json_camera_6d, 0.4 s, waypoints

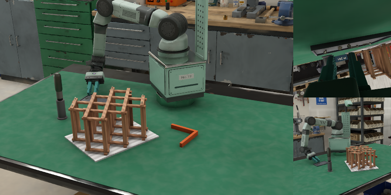R -285 -26 2260, -8 81 -59, 98 -3 -18, 25. Camera 896, -3 -92 -40
{"arm": {"position": [-0.285, -0.026, 2.260], "rotation": [0.165, 0.590, 0.790, 0.983, -0.034, -0.179], "gripper": 0.025}}

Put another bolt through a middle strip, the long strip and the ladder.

{"arm": {"position": [-0.284, -0.014, 2.264], "rotation": [0.160, 0.588, 0.793, 0.984, -0.037, -0.172], "gripper": 0.011}}
